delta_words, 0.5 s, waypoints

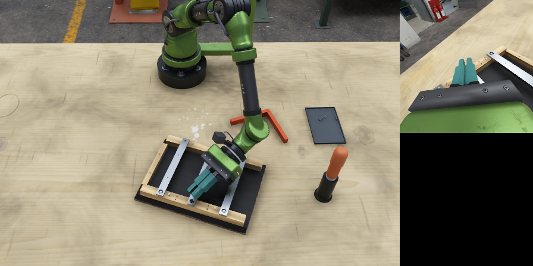R -12 901 563, -71 37 -60, -65 0 76, 5. Camera 983, 0 77 64, 100 0 0

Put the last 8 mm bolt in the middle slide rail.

R left 7 down 11 near 7 tipaway 0 close 5
